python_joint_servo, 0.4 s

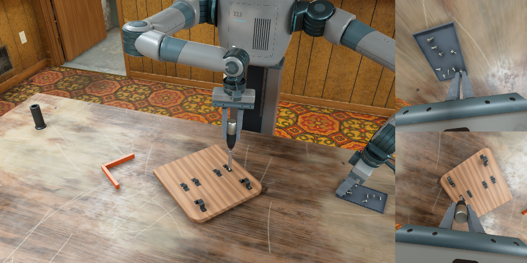R joints 92 12 -94 100 -89 87 77, 547 41 178, 0 0 -100, 19 -98 0, 32. L joints 56 67 -72 95 94 -75 -85, 523 421 18, -10 -29 -95, 94 -33 0, 7. Torso joints 692. Base. Camera 1486 259 857, -77 -28 -57, -33 94 -1
right.servo_j([1.603, 0.206, -1.633, 1.740, -1.555, 1.512, 1.347])
right.gripper.move(0.032)
left.servo_j([0.984, 1.165, -1.261, 1.665, 1.639, -1.313, -1.488])
left.gripper.move(0.007)
torso.move(0.692)
base.move(0.000, 0.000, 0.000)

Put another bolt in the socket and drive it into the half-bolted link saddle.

right.servo_j([1.599, 0.205, -1.635, 1.740, -1.559, 1.510, 1.348])
right.gripper.move(0.022)
left.servo_j([0.983, 1.163, -1.262, 1.664, 1.637, -1.311, -1.488])
left.gripper.move(0.009)
